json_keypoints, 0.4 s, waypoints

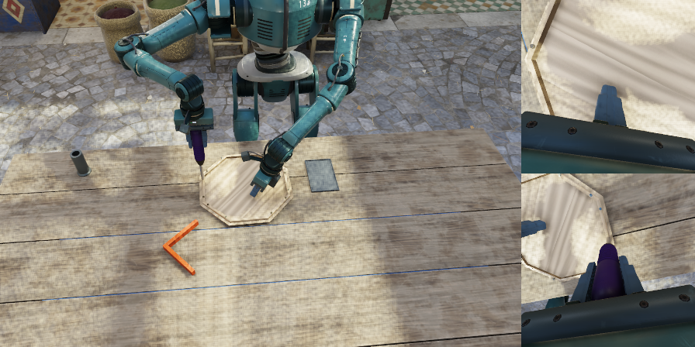R 438 -303 191, 0 -1 -100, -1 -100 1, 33. L 515 -134 24, -2 -38 -93, -87 47 -17, 0. Base. Camera 1358 -194 1064, -66 6 -75, 9 100 0
{"right": {"points": [437.8, -301.9, 310.7, 438.2, -275.9, 190.5, 437.8, -329.4, 190.8]}, "left": {"points": [517.3, -88.7, 135.5, 506.2, -129.3, 22.7, 523.6, -138.6, 26.1]}, "base": [0.0, 0.0, 0.000]}

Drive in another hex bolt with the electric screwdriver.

{"right": {"points": [439.2, -301.2, 304.6, 439.0, -292.2, 184.5, 438.9, -312.2, 184.6]}, "left": {"points": [518.1, -88.4, 131.7, 507.2, -128.6, 18.7, 524.5, -137.9, 22.1]}}
